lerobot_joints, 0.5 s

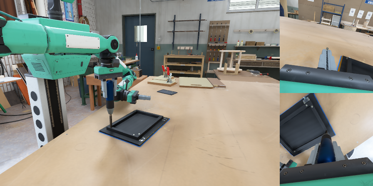R joints 90 38 -93 118 -91 87 -75, 485 -120 186, -1 0 -100, -42 -91 0, 34. L joints 29 41 -78 119 -50 -90 -85, 534 200 83, 96 26 -5, 26 -96 0, 2. Torso joints 613. Base. Camera 913 -687 391, -43 86 -28, 90 44 0
{"right_j1.pos": 90.3, "right_j2.pos": 38.0, "right_j3.pos": -93.1, "right_j4.pos": 117.8, "right_j5.pos": -91.0, "right_j6.pos": 87.3, "right_j7.pos": -75.4, "right_grip.pos": 31, "left_j1.pos": 29.0, "left_j2.pos": 41.0, "left_j3.pos": -77.8, "left_j4.pos": 119.3, "left_j5.pos": -50.4, "left_j6.pos": -90.2, "left_j7.pos": -85.4, "left_grip.pos": 2, "t1.pos": 612.9, "forward.pos": 0.0, "left.pos": 0.0, "turn_left.pos": 0.0}

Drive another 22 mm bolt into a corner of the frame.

{"right_j1.pos": 92.7, "right_j2.pos": 36.6, "right_j3.pos": -91.0, "right_j4.pos": 117.4, "right_j5.pos": -87.9, "right_j6.pos": 89.6, "right_j7.pos": -74.3, "right_grip.pos": 0, "left_j1.pos": 29.0, "left_j2.pos": 41.0, "left_j3.pos": -77.8, "left_j4.pos": 119.4, "left_j5.pos": -50.4, "left_j6.pos": -90.3, "left_j7.pos": -85.5, "left_grip.pos": 0, "t1.pos": 613.0, "forward.pos": 0.0, "left.pos": 0.0, "turn_left.pos": 0.0}
